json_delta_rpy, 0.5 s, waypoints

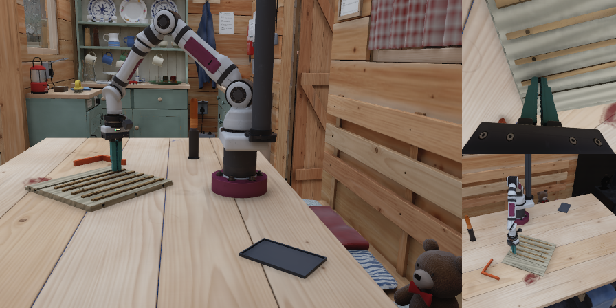R 385 -155 794, 0 1 -100, 86 51 0, 5. Camera 188 1221 1149, -13 -97 -22, -99 12 2

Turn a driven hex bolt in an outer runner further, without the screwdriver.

{"arm": {"position": {"x": -0.9, "y": 0.5, "z": -10.0}, "rotation": {"roll": -0.1, "pitch": -0.2, "yaw": 8.3}, "grip": 0.00}}
